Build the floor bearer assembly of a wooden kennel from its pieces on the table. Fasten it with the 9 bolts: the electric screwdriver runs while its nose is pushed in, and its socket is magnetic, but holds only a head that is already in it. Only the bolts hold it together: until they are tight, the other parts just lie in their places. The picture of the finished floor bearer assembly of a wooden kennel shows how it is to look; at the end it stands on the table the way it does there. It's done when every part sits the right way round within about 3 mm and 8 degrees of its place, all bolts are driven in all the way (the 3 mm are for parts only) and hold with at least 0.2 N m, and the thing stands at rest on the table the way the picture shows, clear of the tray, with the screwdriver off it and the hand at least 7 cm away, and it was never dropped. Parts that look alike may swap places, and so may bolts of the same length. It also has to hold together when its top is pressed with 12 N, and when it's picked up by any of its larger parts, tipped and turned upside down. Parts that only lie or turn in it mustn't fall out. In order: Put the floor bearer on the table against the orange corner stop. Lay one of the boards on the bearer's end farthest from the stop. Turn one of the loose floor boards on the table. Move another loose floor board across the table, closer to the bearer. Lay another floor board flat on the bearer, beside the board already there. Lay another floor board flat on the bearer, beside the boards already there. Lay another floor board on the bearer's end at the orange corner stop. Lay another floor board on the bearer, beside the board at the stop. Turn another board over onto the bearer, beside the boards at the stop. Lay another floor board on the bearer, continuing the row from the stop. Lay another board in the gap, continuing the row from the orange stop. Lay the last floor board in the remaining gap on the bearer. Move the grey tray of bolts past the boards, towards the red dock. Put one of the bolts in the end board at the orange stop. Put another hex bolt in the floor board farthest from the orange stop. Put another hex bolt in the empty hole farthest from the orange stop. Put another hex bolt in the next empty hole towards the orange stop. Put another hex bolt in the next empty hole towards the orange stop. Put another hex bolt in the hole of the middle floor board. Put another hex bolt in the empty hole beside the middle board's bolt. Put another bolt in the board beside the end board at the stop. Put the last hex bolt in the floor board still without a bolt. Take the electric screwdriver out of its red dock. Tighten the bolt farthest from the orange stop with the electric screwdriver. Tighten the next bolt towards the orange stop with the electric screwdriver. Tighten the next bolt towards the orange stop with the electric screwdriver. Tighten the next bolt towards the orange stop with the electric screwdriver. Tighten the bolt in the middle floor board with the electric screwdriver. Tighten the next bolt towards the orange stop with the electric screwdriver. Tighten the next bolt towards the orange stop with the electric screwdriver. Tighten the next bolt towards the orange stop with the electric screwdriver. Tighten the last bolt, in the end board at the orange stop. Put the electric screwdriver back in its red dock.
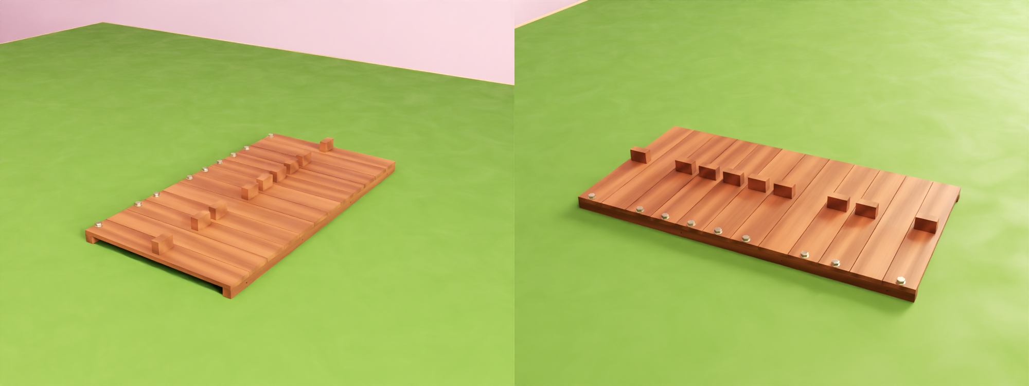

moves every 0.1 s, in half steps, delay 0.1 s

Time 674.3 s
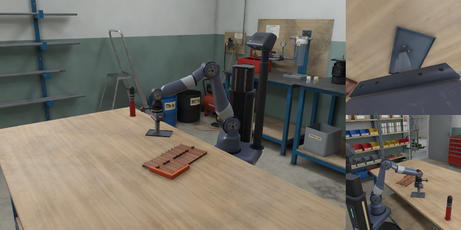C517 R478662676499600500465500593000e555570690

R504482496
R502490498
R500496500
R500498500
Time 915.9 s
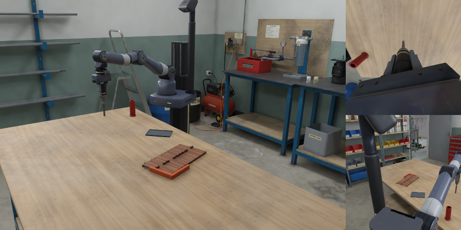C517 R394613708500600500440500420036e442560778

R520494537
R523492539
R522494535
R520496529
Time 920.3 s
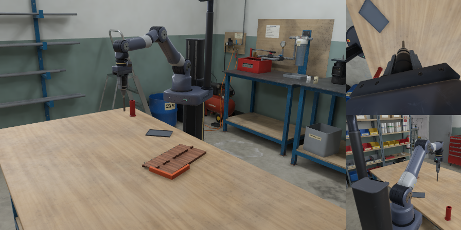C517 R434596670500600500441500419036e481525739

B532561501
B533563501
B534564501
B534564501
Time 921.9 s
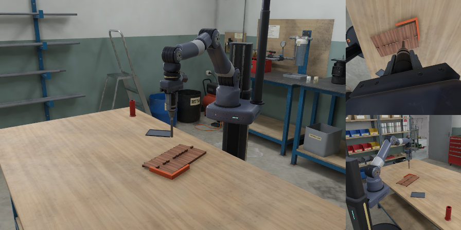C517 R502596570500600500442500419036e548524640

B521539500
B518535500
B516530501
B514525501
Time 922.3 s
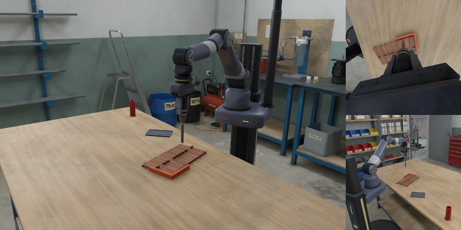C517 R512596555500600500442500419036e559524625

B511520500
B508516500
B505511500
B503506500
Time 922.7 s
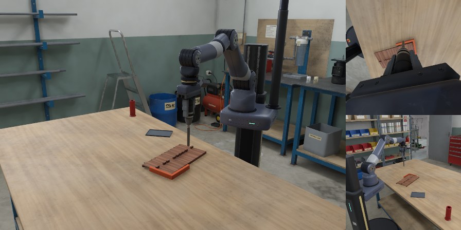C517 R517596548500600500442500419036e563524618

hold
hold
hold
hold
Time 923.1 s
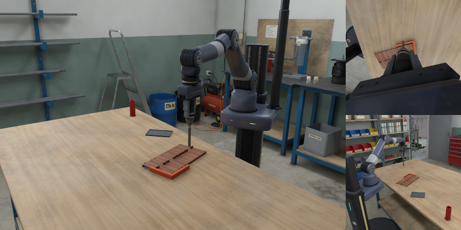C517 R517596548500600500442500419036e563524618

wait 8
R498498504
R485502509
R467510516
R450518527500502500500
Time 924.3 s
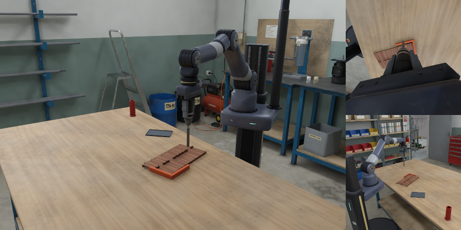C517 R514597549500600500442500419036e561526618

R438524536
R430526541500502500500
R425528543
R421528541500502502500
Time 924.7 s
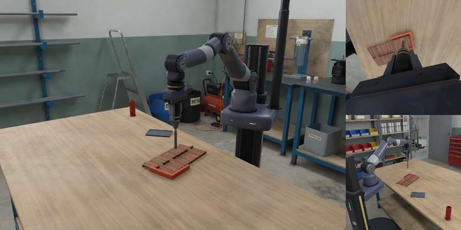C517 R499604557501600500441500419036e553530620

R418530539500504502500
R418532539
R420532539
R424534539500502502500
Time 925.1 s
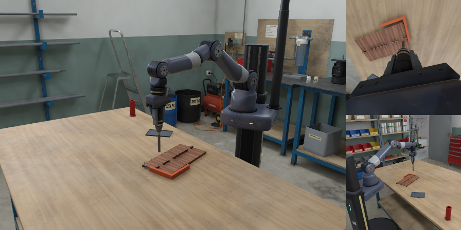C517 R480611566500600500439500420036e542540622

R430536539500504502500
R444540534
R460542525
R477538514
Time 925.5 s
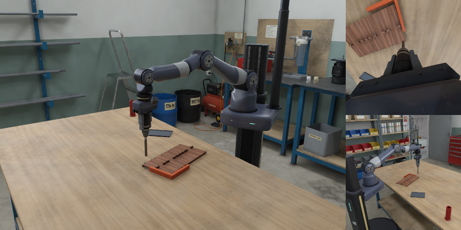C517 R467621573500600500438500421036e534551624

R492528507
R500512502
hold
hold
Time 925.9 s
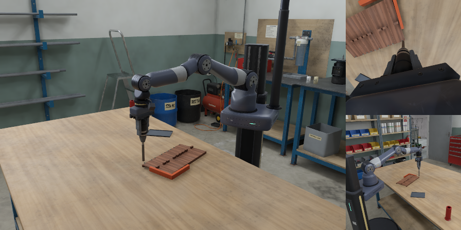C517 R466625573500600500438500421036e533553624

hold
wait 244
R504496504
R506496504500496500500
R506498504
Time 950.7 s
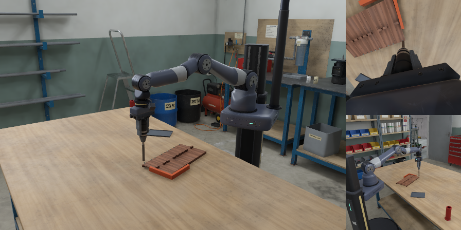C517 R467625574500600500439500421036e534552624

R506502504500496500500
R504502504
R502500504
R500500502
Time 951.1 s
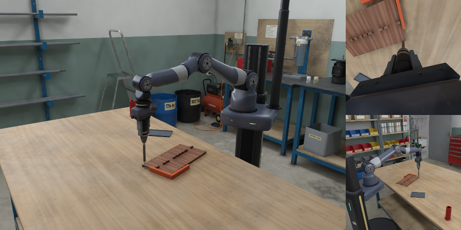C517 R467626574500600500440500420036e534551624

hold
R502500502
hold
R502498502
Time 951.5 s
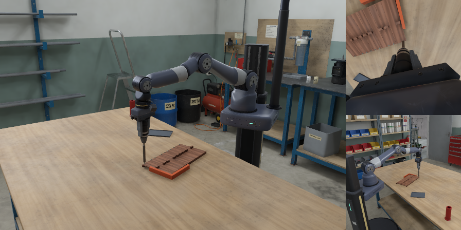C517 R467627574500600500440500420036e534552624

R502498502
R502500502
hold
R500500500
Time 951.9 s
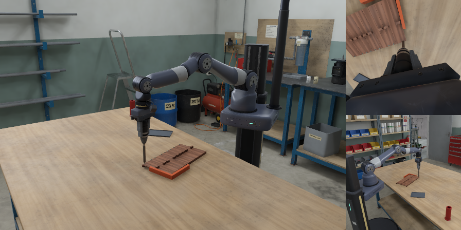C517 R467627574500600500440500420036e534552624

hold
hold
R500500500
hold
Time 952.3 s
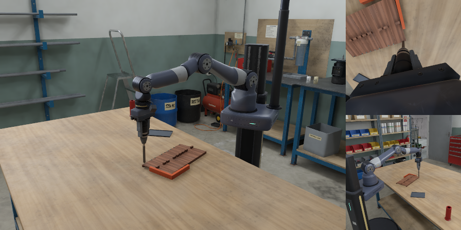C517 R467627574500600500440500420036e533553624

hold
R502502500
R502504500
R502506500
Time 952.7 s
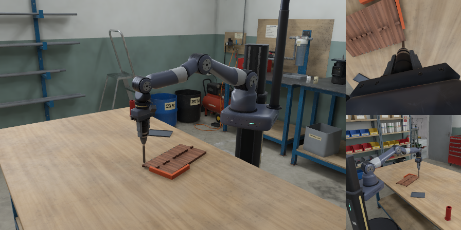C517 R467628574500600501440500420036e533553624

R502508500
hold
R502508500
R500510502498500502500
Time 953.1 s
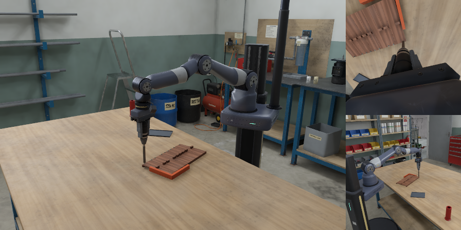C517 R467629573500600500440500420035e533554624

hold
R498506502
R500506502
R500506502
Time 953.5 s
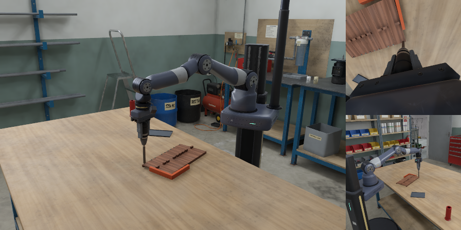C517 R467629574500600500440500420036e533553624

hold
R500506502
hold
hold
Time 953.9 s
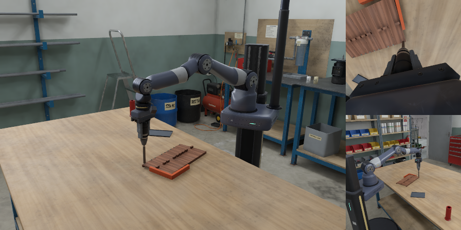C517 R467629574500600500440500420036e534553624

R498506502
hold
R500508504
hold
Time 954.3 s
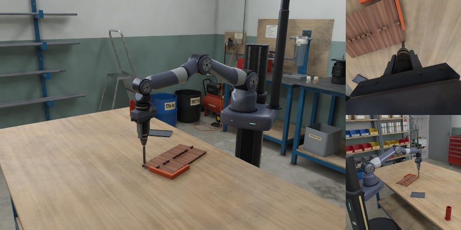C517 R467629574500600500440500420036e533553624

hold
hold
hold
hold
